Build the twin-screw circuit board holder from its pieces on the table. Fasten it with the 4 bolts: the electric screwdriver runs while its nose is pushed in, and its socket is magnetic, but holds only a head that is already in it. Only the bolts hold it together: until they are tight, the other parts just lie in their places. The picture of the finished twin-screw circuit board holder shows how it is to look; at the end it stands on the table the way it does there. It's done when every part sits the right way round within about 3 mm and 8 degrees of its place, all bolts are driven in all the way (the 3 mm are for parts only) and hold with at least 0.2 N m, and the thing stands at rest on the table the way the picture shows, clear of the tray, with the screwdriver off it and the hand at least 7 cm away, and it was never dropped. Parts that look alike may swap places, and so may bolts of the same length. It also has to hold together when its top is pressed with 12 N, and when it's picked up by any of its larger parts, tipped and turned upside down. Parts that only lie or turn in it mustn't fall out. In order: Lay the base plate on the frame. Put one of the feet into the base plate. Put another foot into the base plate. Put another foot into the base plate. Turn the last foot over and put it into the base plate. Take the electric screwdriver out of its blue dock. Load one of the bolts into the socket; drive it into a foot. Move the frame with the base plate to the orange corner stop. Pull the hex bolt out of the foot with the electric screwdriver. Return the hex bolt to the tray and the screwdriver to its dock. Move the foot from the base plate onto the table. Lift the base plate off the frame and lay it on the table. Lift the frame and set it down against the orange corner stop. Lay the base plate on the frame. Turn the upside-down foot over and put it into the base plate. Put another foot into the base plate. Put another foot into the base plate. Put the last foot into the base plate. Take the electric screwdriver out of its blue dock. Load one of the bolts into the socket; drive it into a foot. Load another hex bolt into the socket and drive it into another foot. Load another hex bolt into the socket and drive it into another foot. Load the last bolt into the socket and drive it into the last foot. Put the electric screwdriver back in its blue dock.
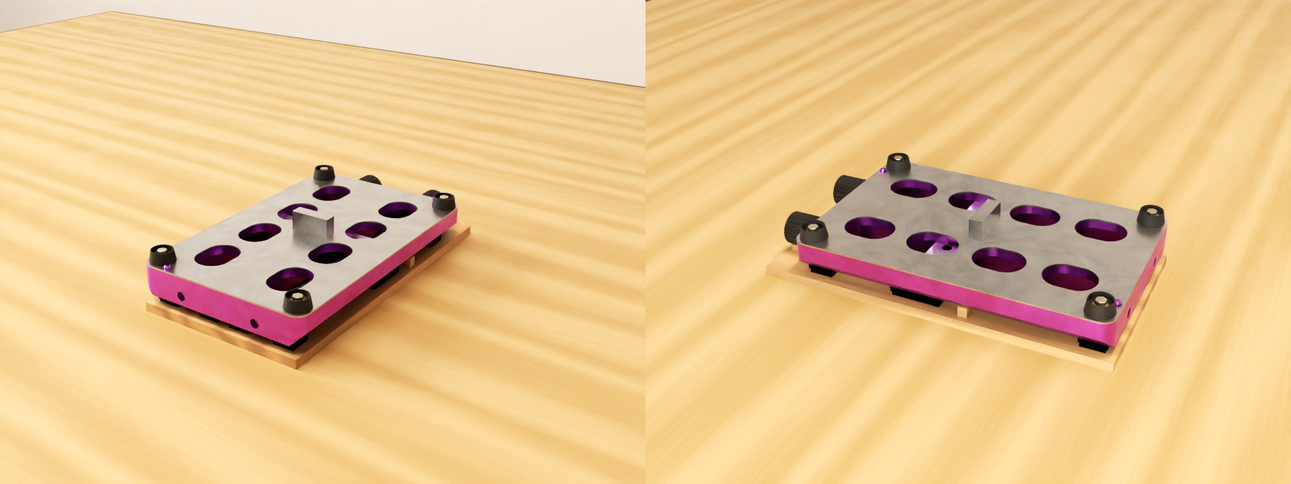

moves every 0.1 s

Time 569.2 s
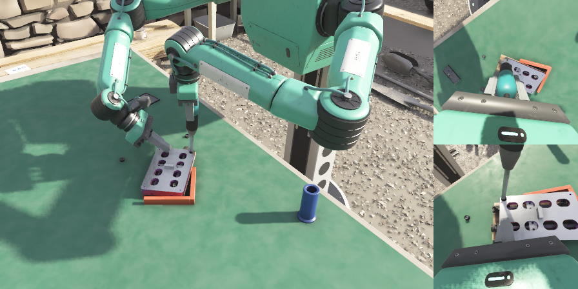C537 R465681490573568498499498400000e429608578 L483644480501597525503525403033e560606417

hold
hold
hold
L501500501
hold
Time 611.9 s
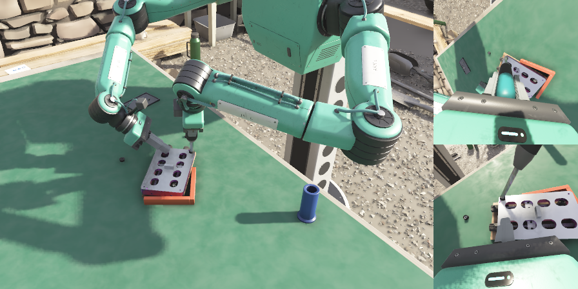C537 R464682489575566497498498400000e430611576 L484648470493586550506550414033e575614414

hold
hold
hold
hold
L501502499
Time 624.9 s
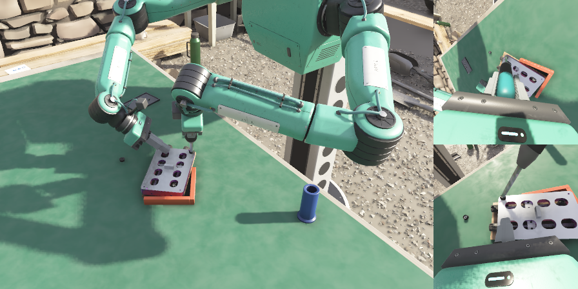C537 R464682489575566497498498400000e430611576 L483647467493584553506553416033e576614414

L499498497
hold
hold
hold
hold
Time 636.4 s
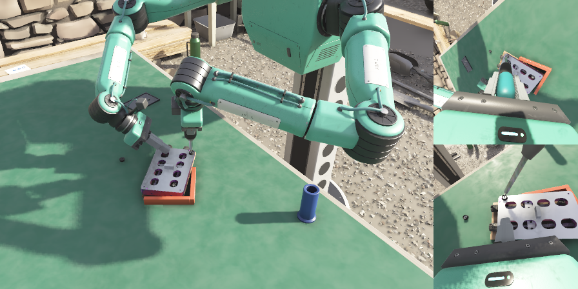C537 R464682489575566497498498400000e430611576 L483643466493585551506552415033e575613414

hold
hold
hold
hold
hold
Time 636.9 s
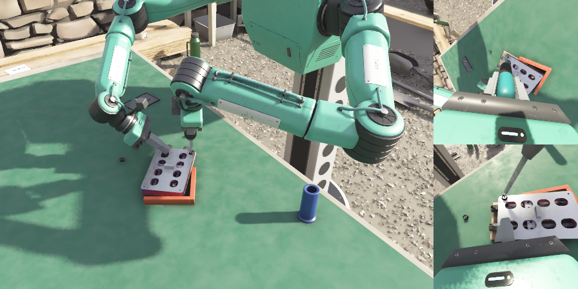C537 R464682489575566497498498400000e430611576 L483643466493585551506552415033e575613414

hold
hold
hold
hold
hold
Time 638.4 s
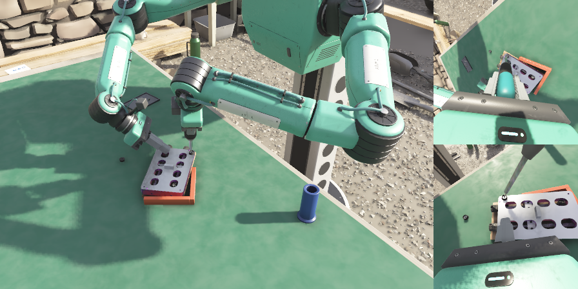C537 R464682489575566497498498400000e430611576 L483643465493585551506552415033e575613414

hold
hold
hold
hold
hold
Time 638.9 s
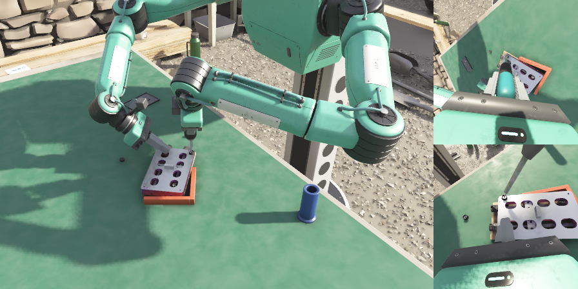C537 R464682489575566497498498400000e430611576 L483643466493585551506552415033e575613414

hold
hold
hold
hold
hold
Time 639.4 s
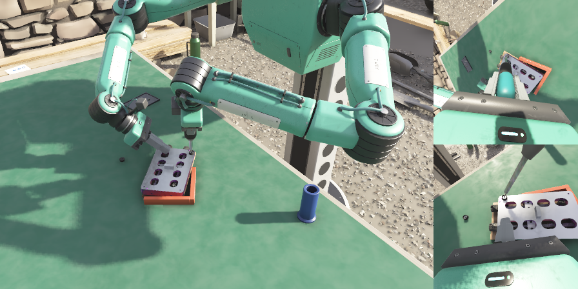C537 R464682489575566497498498400000e430611576 L483643465493585551506552415033e575613414

hold
hold
hold
hold
hold
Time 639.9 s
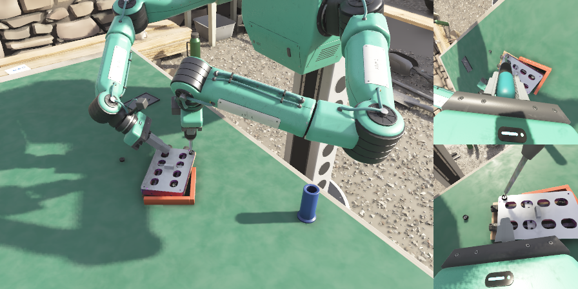C537 R464682489575566497498498400000e430611576 L483643466493585551506552415033e575613414

hold
hold
hold
hold
R503517504 L499494501
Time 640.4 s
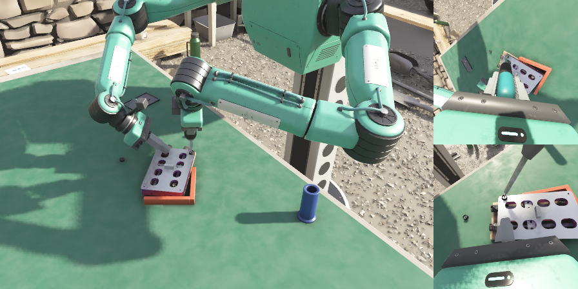C537 R464682489575566497498498400000e430611576 L483643466493585551506552415033e575613414

R502510504 L498486501
R502501504 L497479505499499499500
R502492504500500503514 L497475512497497498500
R502482506499501502511e495485508 L495475524493494497500
R500474509498504501500 L490477537489490495500
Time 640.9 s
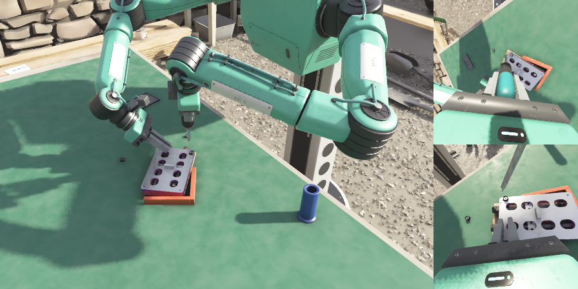C537 R465679490574568497497498400011e429607579 L481634470493588547511547413033e570608414

R498477519496513499500 L487481545487488494500e456475510
R495486531493524496500 L485483546487487495500
R493492540490531492500e488506590 L485484546487486496500
R494493542489534488500 L487484547487486496500
R495496542489533483500 L490486548486486496500
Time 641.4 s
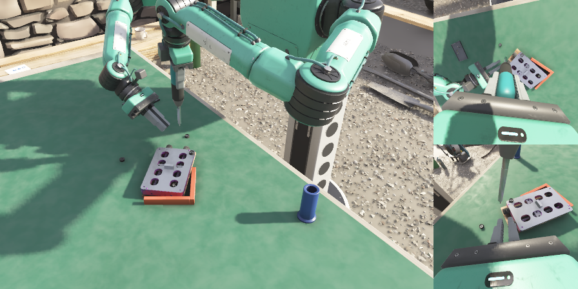C537 R462671505570557457456488411011e423606616 L474626493494597522536522410032e546593422

R496497541488530479500 L490487549486486498500
R499497536487526477500 L489491546488487499500
R502497529487521476500 L489497542489487499500
R506498515491515481500e523529532 L492503529492490500500
R510499498495507490500 L497509514496495500500
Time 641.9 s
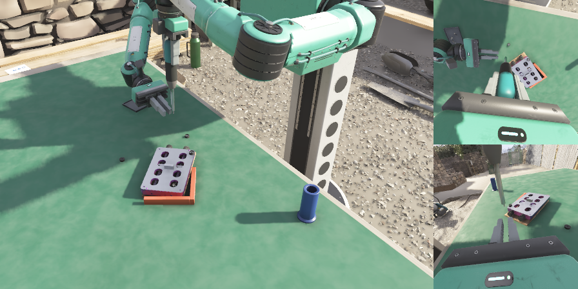C537 R462670522558520421420499441011e435623651 L467623516495600498557501418033e522581441

R511499489498502497500 L500509501
L502505498500500500500
hold
hold
hold
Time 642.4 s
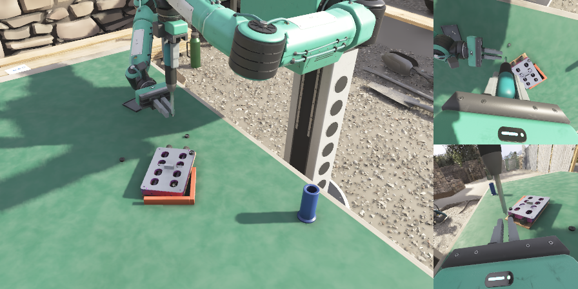C537 R464669520557517420418500442011e435625650 L467626517496600496558500419033e521582442

hold
hold
hold
hold
hold
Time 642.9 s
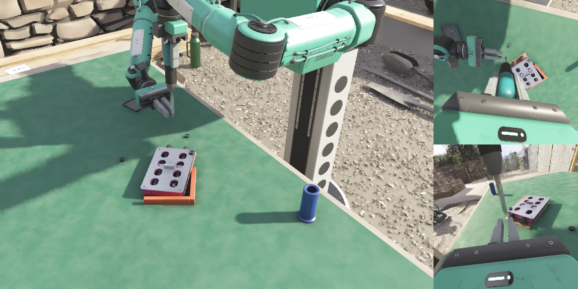C537 R464669520557517420418500442011e435625650 L467626516496600497558500419033e521582442

L501498500
hold
hold
hold
hold
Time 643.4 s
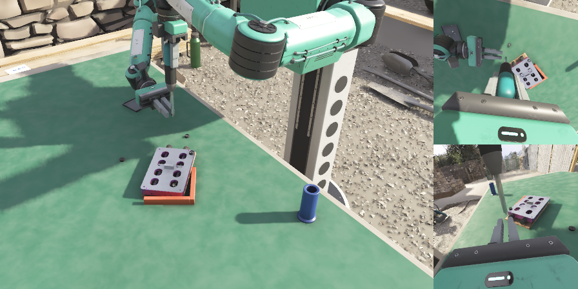C537 R464669520557517420418500442011e435625650 L467626516496600497558500419033e521582442

hold
hold
hold
hold
hold
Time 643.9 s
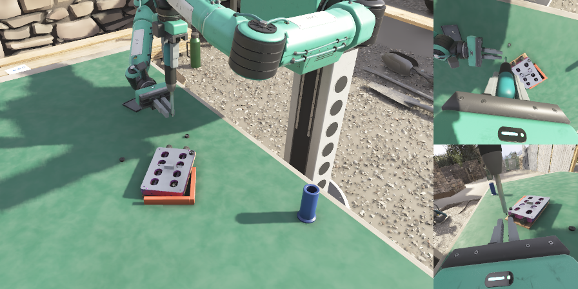C537 R464669520557517420418500442011e435625650 L467626516496600497558500419033e521582442

hold
hold
hold
hold
hold
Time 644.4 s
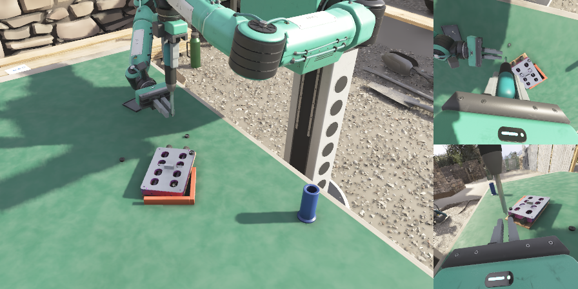C537 R464670520557517420418500442011e435625650 L467626516496600497558500419033e521582442

hold
hold
R501499499
hold
hold
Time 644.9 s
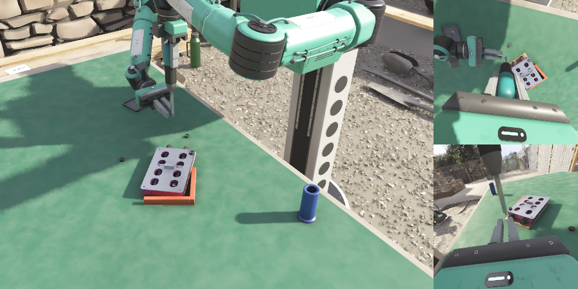C537 R464669519557517420418500442011e435625650 L467626516496600497558500419033e521582442

hold
hold
hold
hold
hold
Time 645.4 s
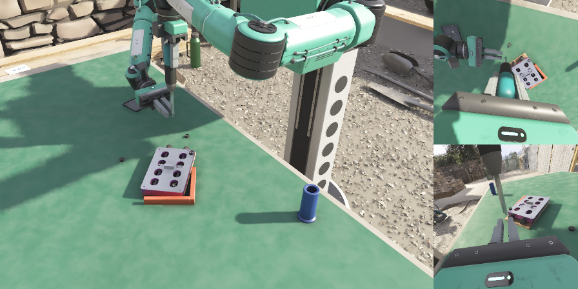C537 R464669519557517420418500442011e435625650 L467626516496600497558500419033e521582442

hold
hold
hold
hold
hold
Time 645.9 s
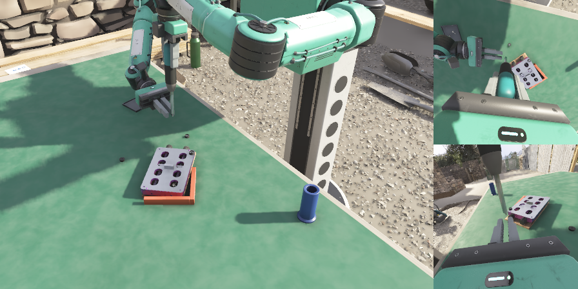C537 R464669519557517420418500442011e435625650 L467626516496600497558500419033e521582442

hold
hold
hold
hold
hold
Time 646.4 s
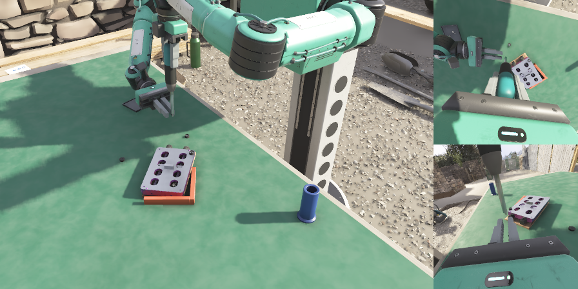C537 R464670519557517420418500442011e435625650 L467626516496600497558500419033e521582442

hold
hold
hold
hold
hold
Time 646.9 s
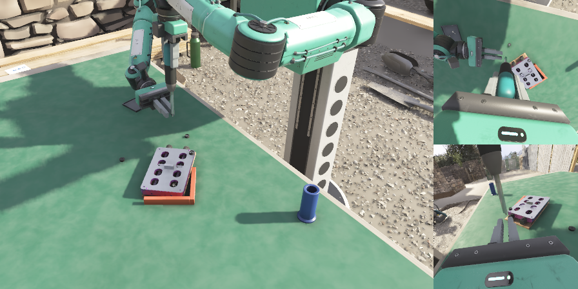C537 R464670519557517420418500442011e435625650 L467626516496600497558500419033e521582442

hold
hold
hold
hold
hold
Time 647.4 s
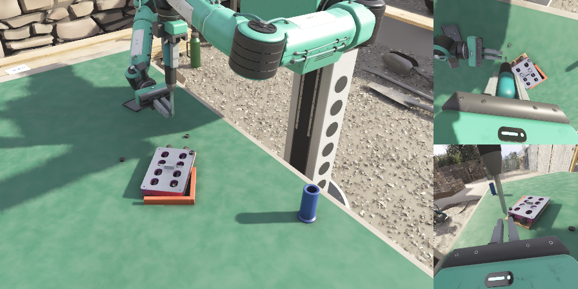C537 R464669519557517420418500442011e435625650 L467626516496600497558500419033e521582442

hold
hold
hold
hold
hold
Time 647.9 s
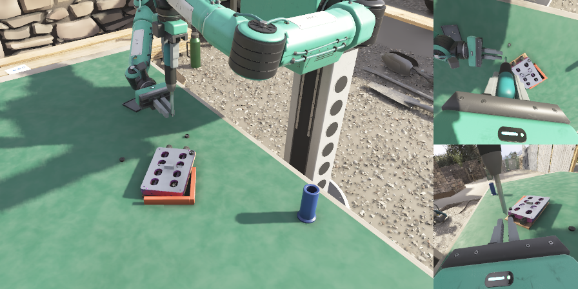C537 R464670519557517420418500442011e435625650 L467626516496600497558500419033e521582442

hold
hold
hold
hold
hold
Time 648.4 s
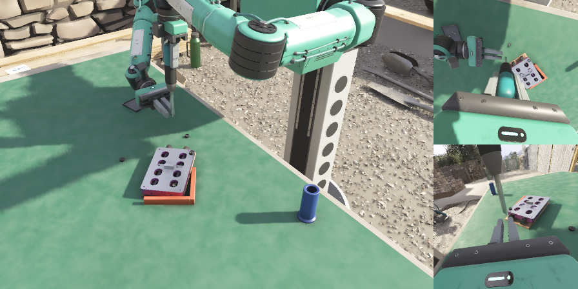C537 R464670519557517420418500442011e435625650 L467626516496600497558500419033e521582442

hold
R502499498
R503499495
R503499494
R504499494
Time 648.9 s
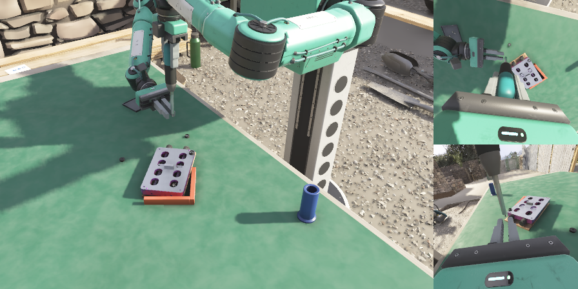C537 R465669518557517420418500442011e435626649 L467626516496600497558500419033e521582442

R504498495
R505498495
R505499495
R504499496
R503499497
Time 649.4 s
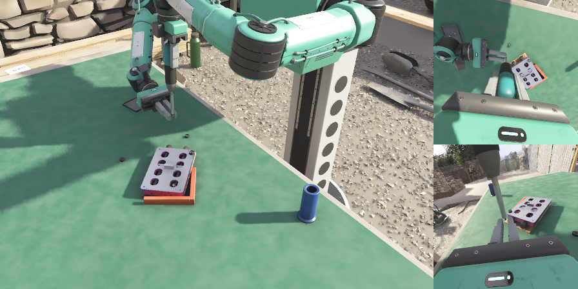C537 R466669515557517420418500442011e434627647 L467626516496600497558500419033e521582442

hold
hold
hold
hold
hold
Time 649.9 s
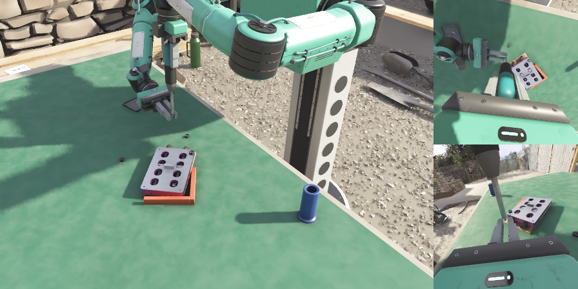C537 R466669515557517420418500442011e434627646 L467626516496600497558500419033e521582442

hold
hold
hold
hold
R501499500500500500489
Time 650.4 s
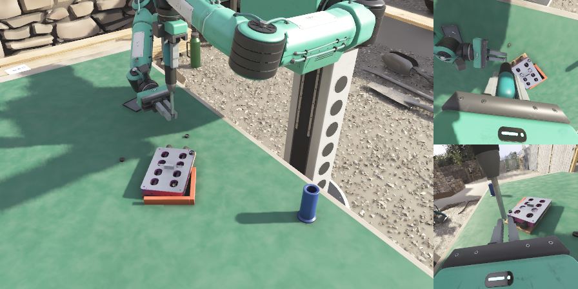C537 R466669515557517420418500442011e434627646 L467626516496600497558500419033e521582442

hold
hold
R502498500 L502498501500500500500
hold
hold
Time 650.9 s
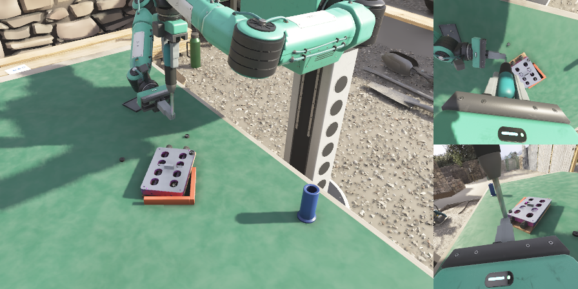C537 R466669515557517420418500442000e434627646 L467626516496600495558498419033e521581442

R501499500 L502498500501500500500
hold
hold
hold
hold
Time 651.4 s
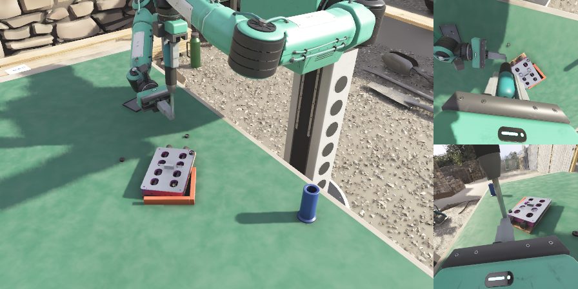C537 R466669515557517420418500442000e434627646 L467626516496600495558498419033e521581442

hold
hold
L501499500
L502498499
L502498500
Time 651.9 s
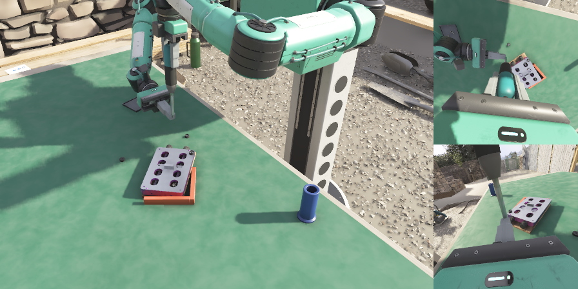C537 R466669515557517420418500442000e434627646 L467626516496600496558499419033e521582442

hold
hold
hold
hold
hold
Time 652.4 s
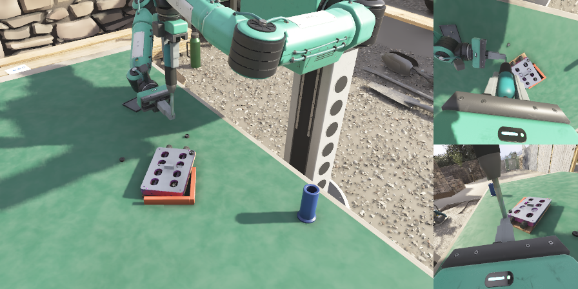C537 R466669515557517420418500442000e434627646 L467626516496600495558498419033e521582442

hold
hold
hold
hold
hold
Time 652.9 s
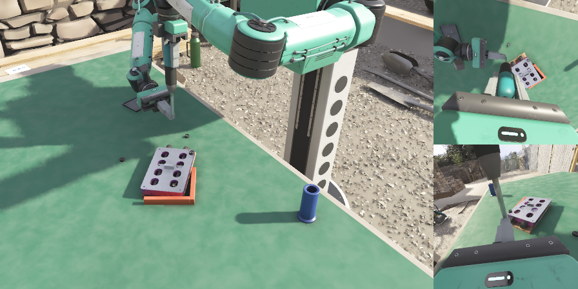C537 R466669515557517420418500442000e434627646 L467626516496600495558498419033e521582442

hold
hold
hold
hold
hold
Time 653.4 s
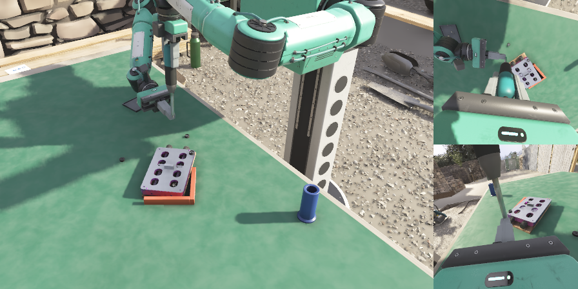C537 R466669515557517420418500442000e434627646 L467626516496600496558498419033e521582442

hold
hold
hold
hold
hold
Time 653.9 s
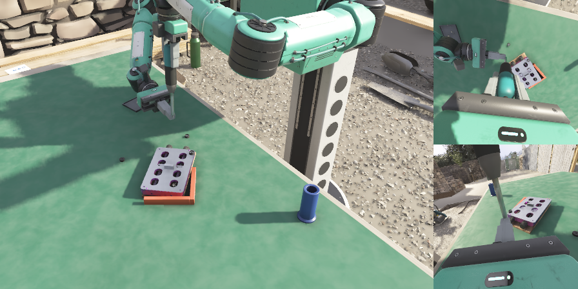C537 R466669515557517420418500442000e434627646 L467626516496600496558498419033e521582442

hold
hold
hold
hold
hold
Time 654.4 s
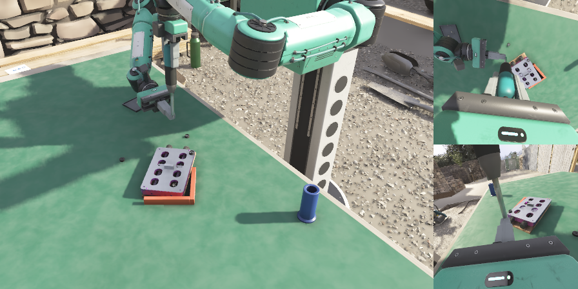C537 R466669515557517420418500442000e434627646 L467626516496600495558498419033e521582442

hold
hold
hold
hold
hold
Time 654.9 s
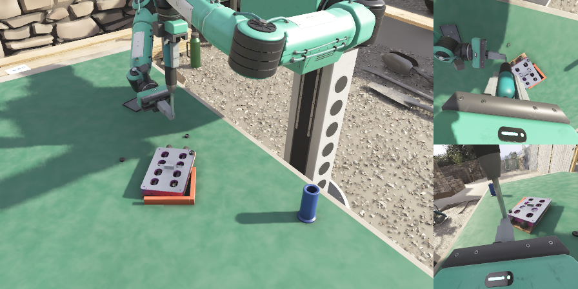C537 R466669515557517420418500442000e434627646 L467626516496600495558498419033e521582442

hold
hold
hold
hold
hold
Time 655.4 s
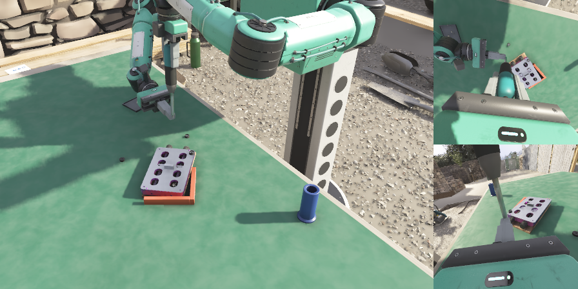C537 R466669515557517420418500442000e434627646 L467626516496600495558498419033e521582442

hold
hold
hold
hold
hold
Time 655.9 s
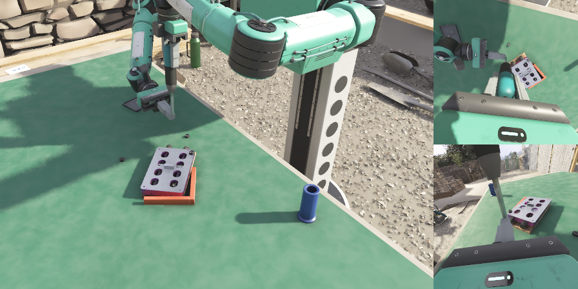C537 R466669515557517420418500442000e434627646 L467626516496600495558498419033e521582442

hold
hold
hold
hold
hold
